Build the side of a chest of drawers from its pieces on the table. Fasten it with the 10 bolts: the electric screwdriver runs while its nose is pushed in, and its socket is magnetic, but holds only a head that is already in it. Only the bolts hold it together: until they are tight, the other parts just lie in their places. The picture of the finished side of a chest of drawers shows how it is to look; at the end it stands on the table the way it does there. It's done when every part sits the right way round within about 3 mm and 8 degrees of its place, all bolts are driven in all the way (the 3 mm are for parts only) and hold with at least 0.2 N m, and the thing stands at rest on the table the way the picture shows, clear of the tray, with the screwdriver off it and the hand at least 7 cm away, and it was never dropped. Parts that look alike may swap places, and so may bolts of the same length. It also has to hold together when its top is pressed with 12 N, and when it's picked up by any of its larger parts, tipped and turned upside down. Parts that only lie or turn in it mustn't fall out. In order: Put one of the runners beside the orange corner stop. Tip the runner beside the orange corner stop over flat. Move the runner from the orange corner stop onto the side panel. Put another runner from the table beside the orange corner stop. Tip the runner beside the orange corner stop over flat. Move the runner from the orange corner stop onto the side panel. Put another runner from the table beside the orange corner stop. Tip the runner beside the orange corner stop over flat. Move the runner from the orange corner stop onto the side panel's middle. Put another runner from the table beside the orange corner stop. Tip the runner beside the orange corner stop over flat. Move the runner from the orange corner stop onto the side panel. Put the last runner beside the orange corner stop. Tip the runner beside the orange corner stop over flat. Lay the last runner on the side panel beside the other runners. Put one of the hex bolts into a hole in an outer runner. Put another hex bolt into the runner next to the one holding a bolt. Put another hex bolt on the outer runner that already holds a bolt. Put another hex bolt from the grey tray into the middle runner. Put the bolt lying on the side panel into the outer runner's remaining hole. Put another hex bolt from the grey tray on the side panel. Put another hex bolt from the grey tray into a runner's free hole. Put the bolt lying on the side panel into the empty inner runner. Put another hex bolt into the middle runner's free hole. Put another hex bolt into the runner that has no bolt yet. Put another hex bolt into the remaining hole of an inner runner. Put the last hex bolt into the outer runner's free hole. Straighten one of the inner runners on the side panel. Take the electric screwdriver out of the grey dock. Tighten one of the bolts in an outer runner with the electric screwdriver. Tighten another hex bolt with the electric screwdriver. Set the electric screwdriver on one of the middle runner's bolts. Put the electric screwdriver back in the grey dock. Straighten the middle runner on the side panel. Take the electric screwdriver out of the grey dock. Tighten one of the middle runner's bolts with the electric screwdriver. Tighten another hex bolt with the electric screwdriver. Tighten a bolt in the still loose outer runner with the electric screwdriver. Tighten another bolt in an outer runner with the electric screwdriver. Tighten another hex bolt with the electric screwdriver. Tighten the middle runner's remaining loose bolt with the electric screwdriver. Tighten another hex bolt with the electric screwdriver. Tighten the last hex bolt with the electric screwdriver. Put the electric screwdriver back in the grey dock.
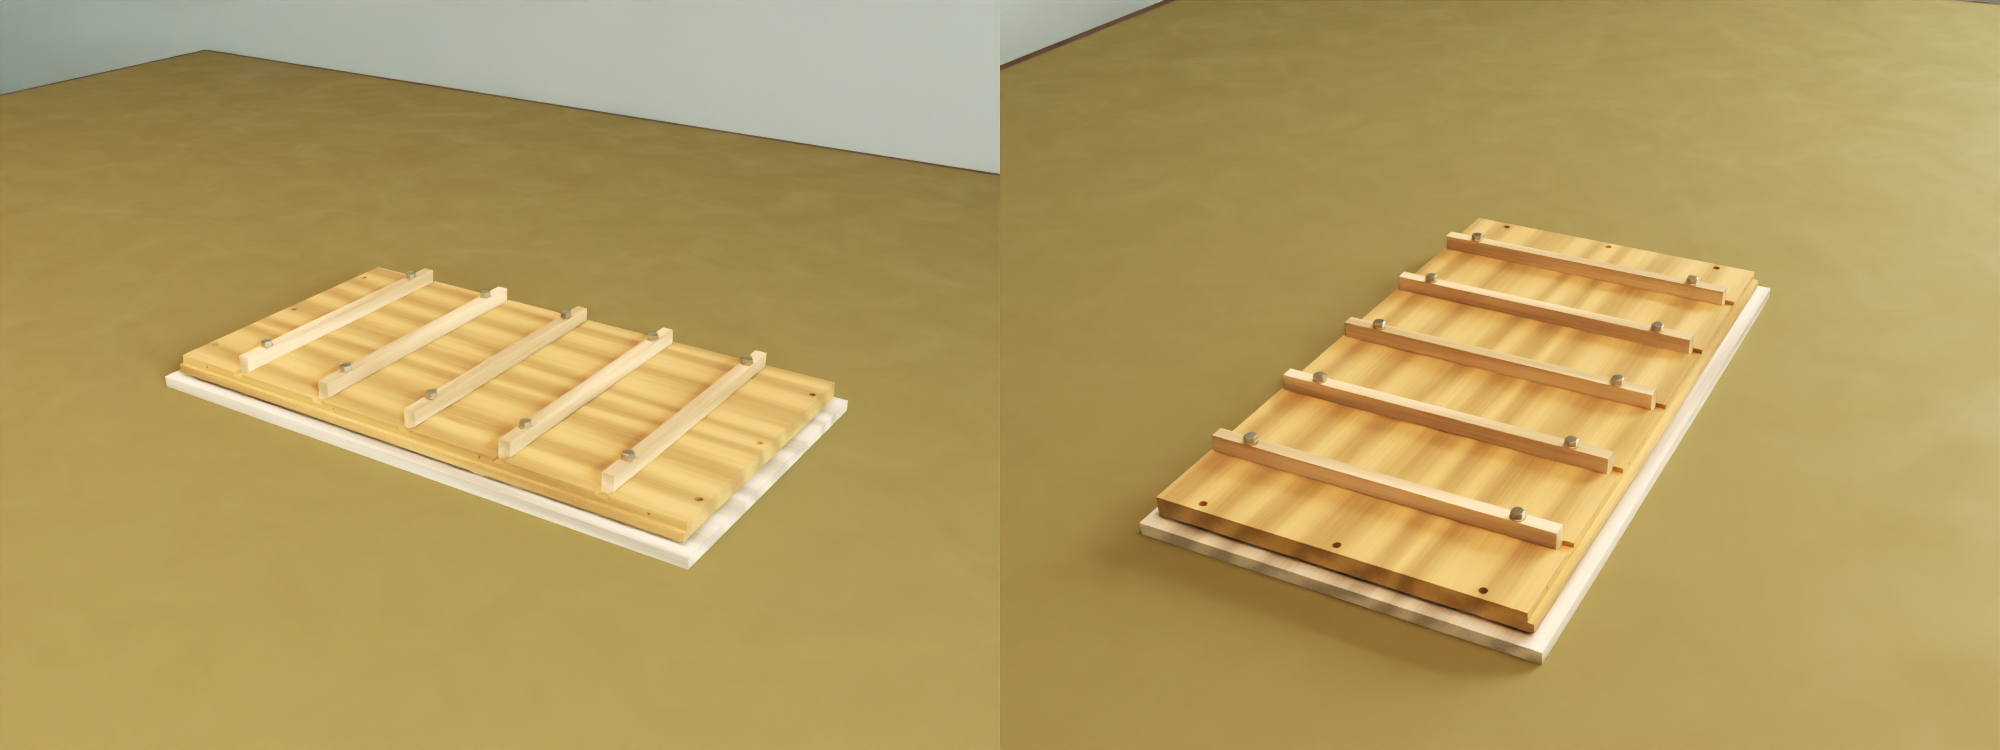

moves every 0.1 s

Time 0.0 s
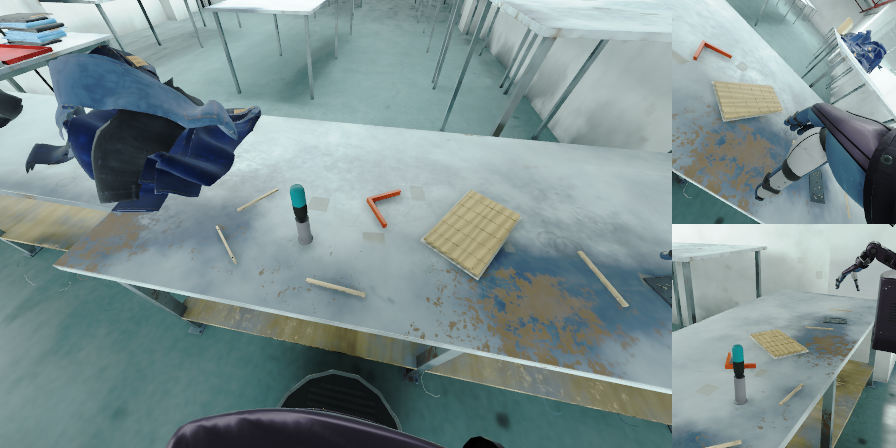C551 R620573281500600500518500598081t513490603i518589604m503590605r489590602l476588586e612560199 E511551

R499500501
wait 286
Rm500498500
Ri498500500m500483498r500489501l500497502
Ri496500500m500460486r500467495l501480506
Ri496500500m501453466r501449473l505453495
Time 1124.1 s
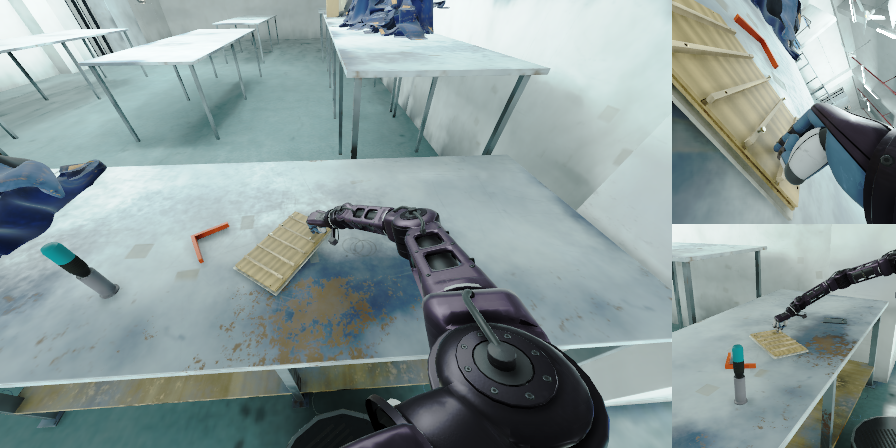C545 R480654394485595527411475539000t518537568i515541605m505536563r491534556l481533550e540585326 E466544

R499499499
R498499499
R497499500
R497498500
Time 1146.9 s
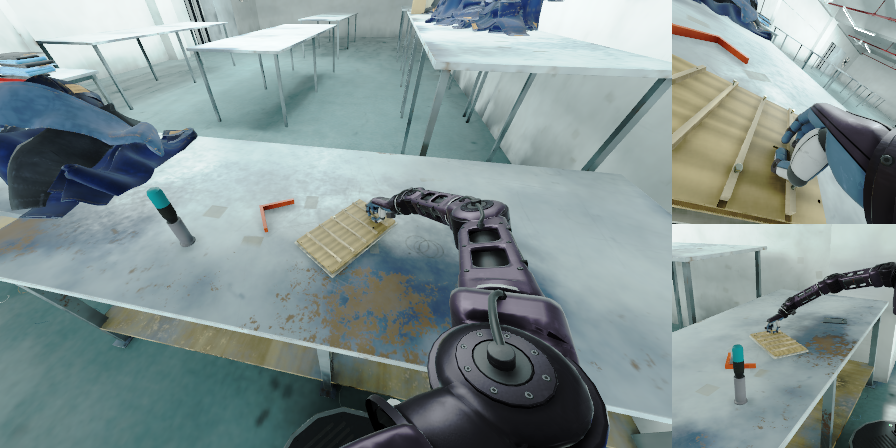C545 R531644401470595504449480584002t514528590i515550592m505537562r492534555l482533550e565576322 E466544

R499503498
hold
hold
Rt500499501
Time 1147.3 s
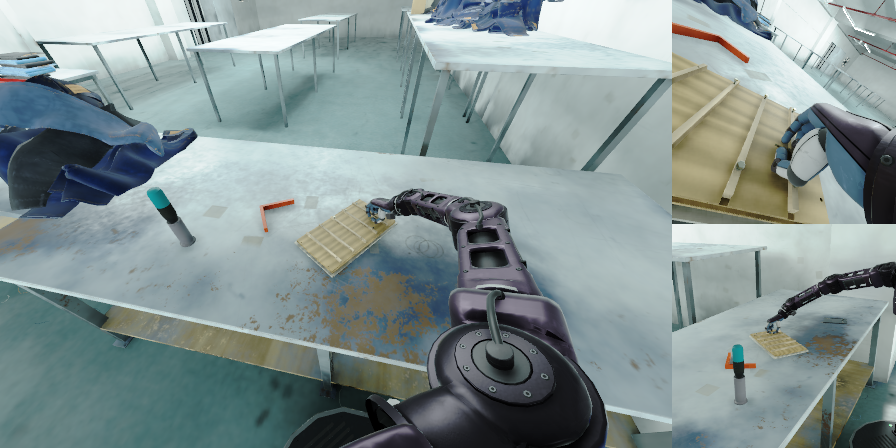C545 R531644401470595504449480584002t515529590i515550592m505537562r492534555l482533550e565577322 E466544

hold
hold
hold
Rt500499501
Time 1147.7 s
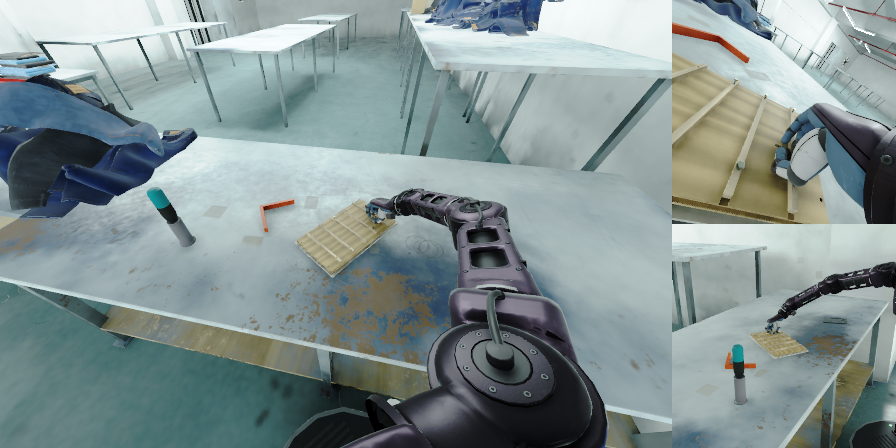C545 R531644401470595504449480584002t515529590i515550592m505537562r492534555l482533550e565577322 E466544

Rt500504501i501495500
hold
Ri501495500
Rt500503500i500495499
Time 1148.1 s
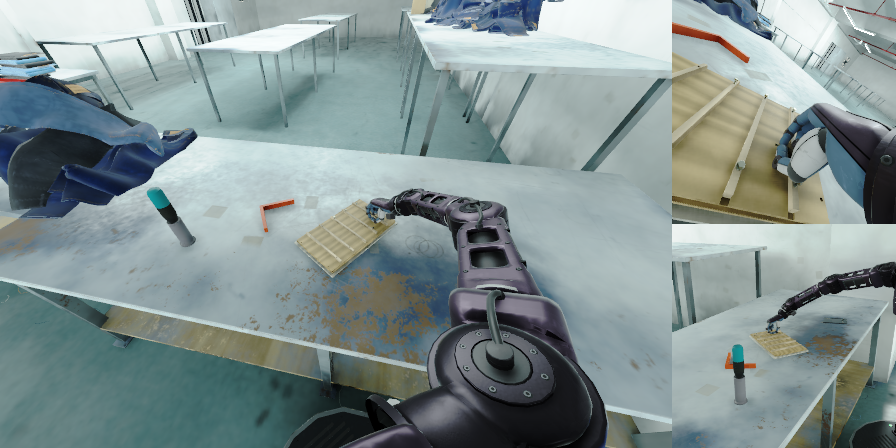C545 R531644401470595504449480584000t515533590i516545592m505537562r492534555l482533550e565577322 E466544

Rt500503500
R499501499t500499500i500499500
Rt500501499i500498499m500500498r500500499l501500499
Rt500501499i500497499m500500497r500500497l501500498
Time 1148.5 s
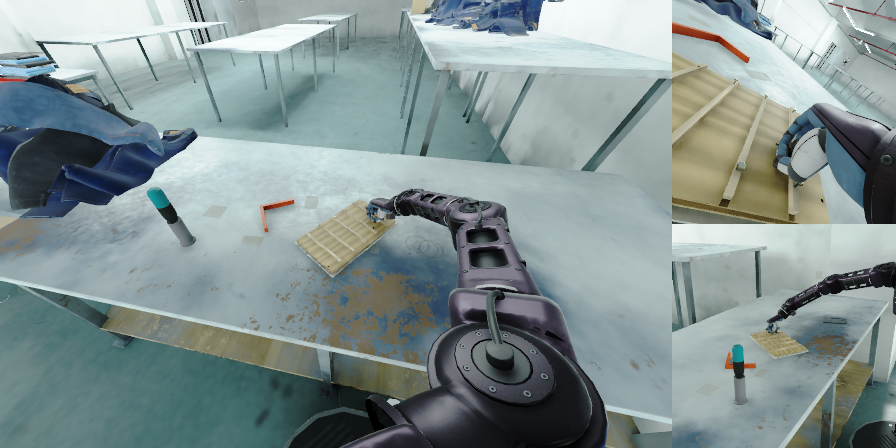C545 R531644401470595504449480584000t515534590i516543592m505537562r492534555l482533550e565577322 E466544

hold
Rm500500497l500500498
Rt500502500r500501498
Ri500498499
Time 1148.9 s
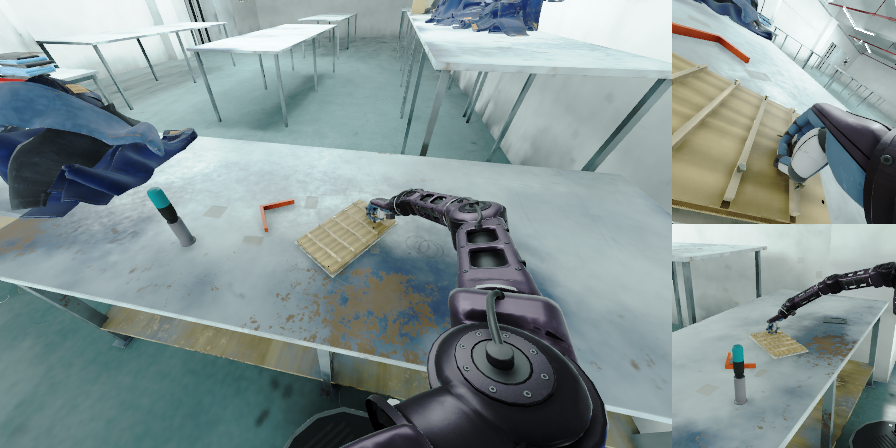C545 R531644401470595504449480584000t514535590i516542592m506537558r492535552l482533547e565577322 E466544

Rm500499499l500501499
hold
R500499499
R500496500
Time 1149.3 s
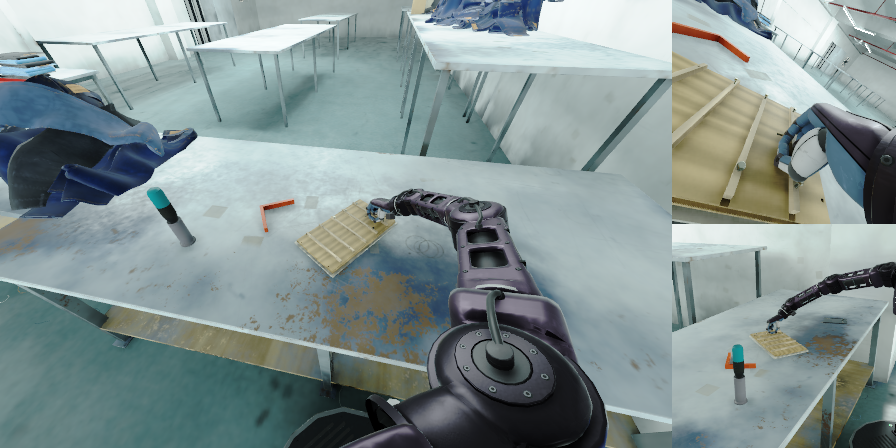C545 R531644401470595504449480584000t514536589i516542591m506537558r492535551l482534546e565577322 E466544

R500491500
R499486499
R499481498m500500501r500500501l500499501
R500477498
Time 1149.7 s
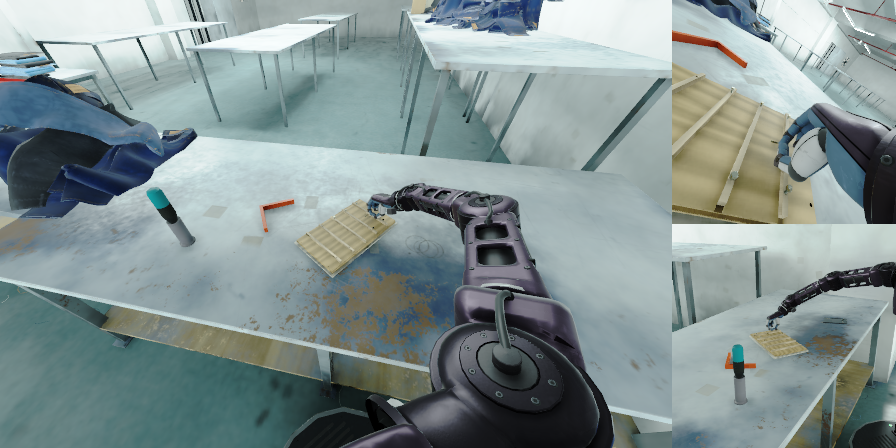C545 R531638401470595505449480584000t514535590i516542591m506537558r492535552l482533547e567573321 E466544

R500478498
R500481498
R500487499i500499499
R499493499
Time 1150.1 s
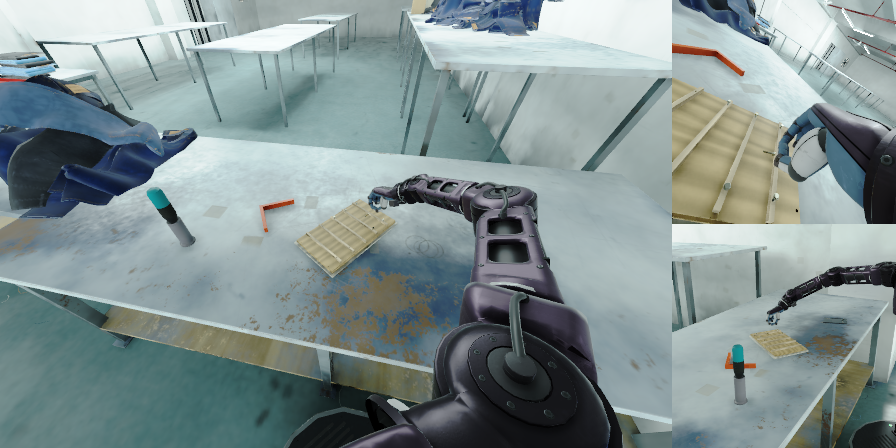C545 R532632401470595505449480584000t514536590i516542591m506537558r492535552l482533547e570568321 E466544

Rr500499500
hold
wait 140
R499499500500500499500
R500499502500498496500t500498501i500502500m500500501r500500501l500500501
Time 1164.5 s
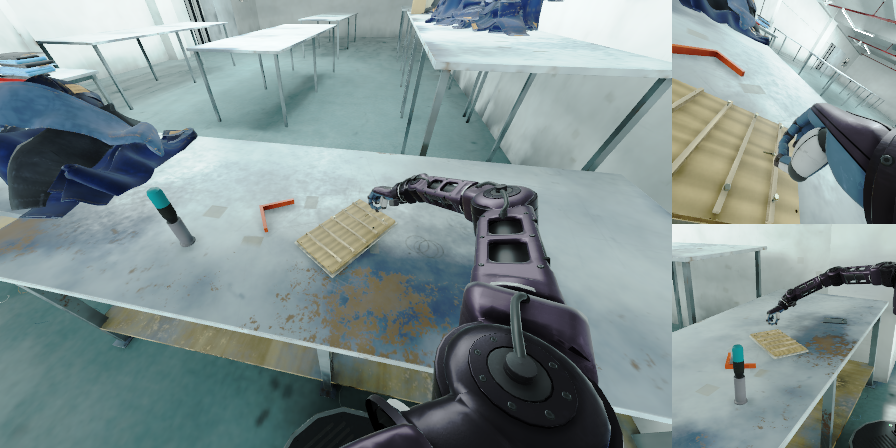C545 R532632400470595504449480584000t514536590i516542591m506537559r492534552l482533547e570568321 E466544

R500499504501497492500t500495501i499506500m500500503r500500503l500500502
R500499506501496489500t500493501i499508500m500500504r500500503l500500503
R501499507501495487500
R502501508501495485500
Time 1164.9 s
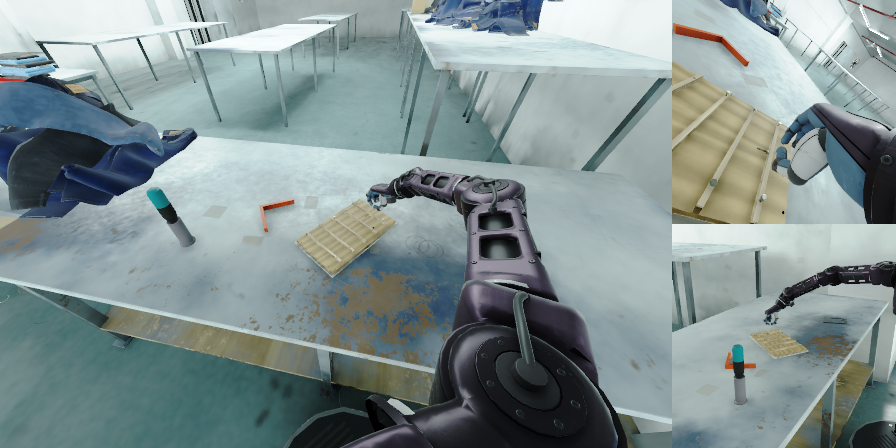C545 R532632403482598504443486581000t514530590i515549591m506536562r492534555l482533550e566566324 E466544

R502502509502495485500
R501504508502495487500
R500507505501496489500
R499510503500498492500
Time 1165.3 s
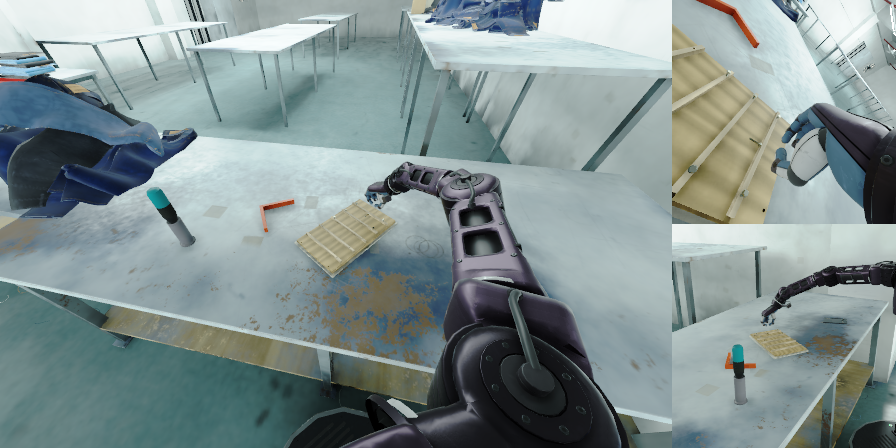C545 R534634407503600505435498576002t514529591i515550592m506537563r492534555l482533550e558566327 E466544

R499510501500499496500
R500510500
R500509499501500499500
hold
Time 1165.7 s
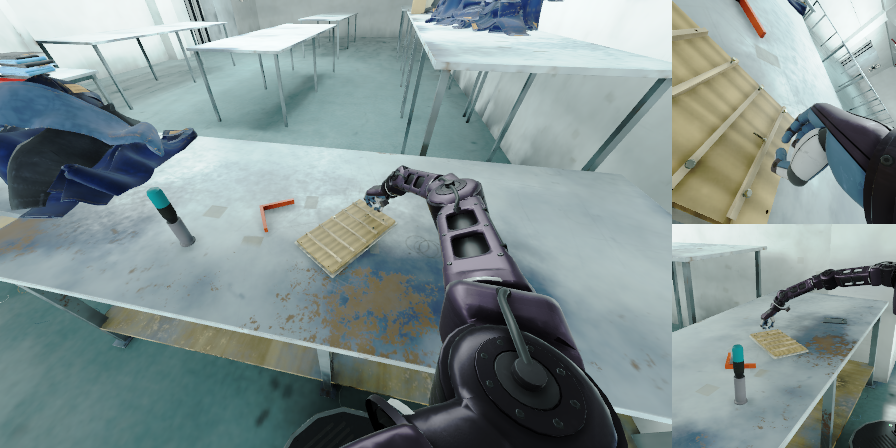C545 R534638408506600505434500575002t514529591i515550592m506537563r492534555l482533550e554570328 E466544

hold
hold
hold
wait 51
R498500497
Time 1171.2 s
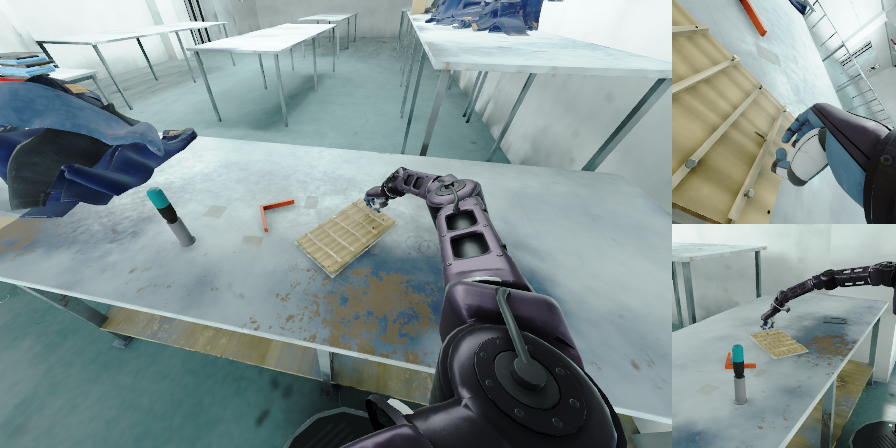C545 R534639408507600506434500575002t514529591i515550592m506537563r492534555l482533550e554570328 E466544

R495501496
R492503495
R490505494
R490506493
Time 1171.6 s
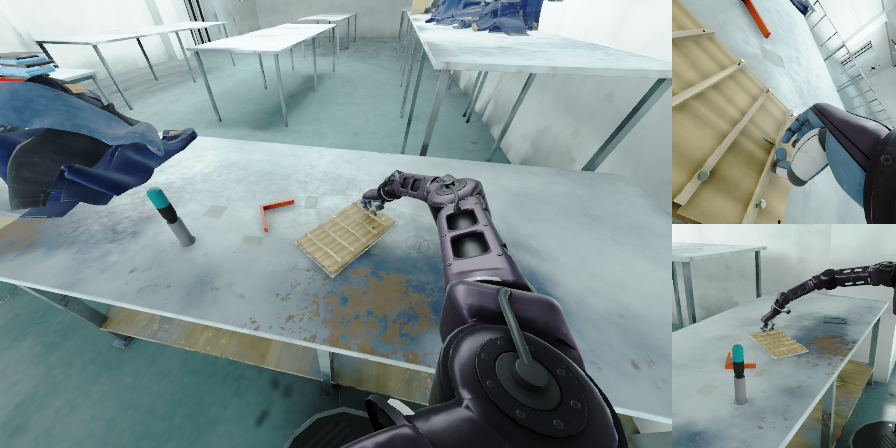C545 R531641406507600506434500575002t514529591i515550592m506537563r492534555l482533550e555569328 E466544

R491506494
R494505495
R497505497
R498504498
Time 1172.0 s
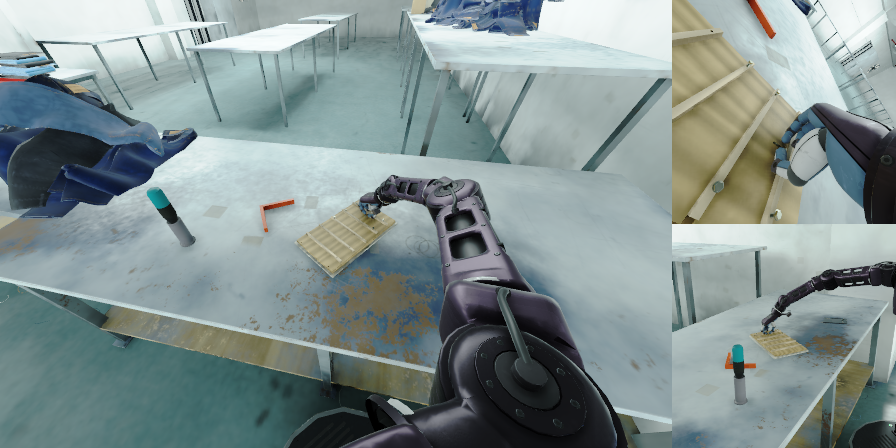C545 R529644405507600506434500575002t514529591i515550592m506537563r492534555l482533550e555570328 E466544

R499502498
R499501498
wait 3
R500500499
Ri500501501
hold
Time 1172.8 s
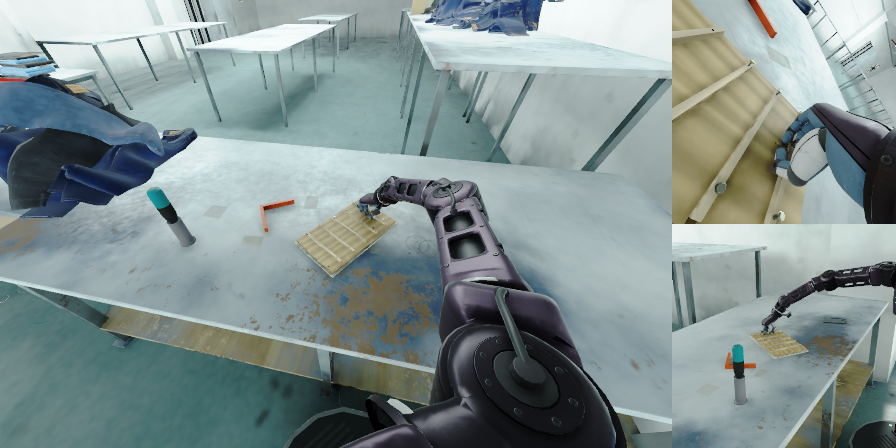C545 R529644405507600506434500575002t514529590i515551591m506537563r492534555l482533550e554571328 E466544

hold
hold
Rt500502500i500498501
Rt500505500i500495500
hold
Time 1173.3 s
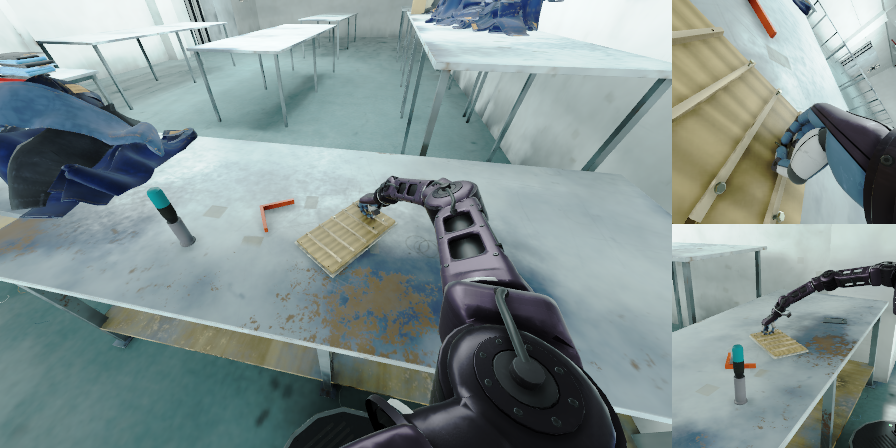C545 R529644405507600506434500575000t514530590i515549592m506537563r492534555l482533550e554571328 E466544

R499501498t500504500i500495500
Rt500503500i500496500
Rt500503500i500497500
R500501499t500499500i500500501
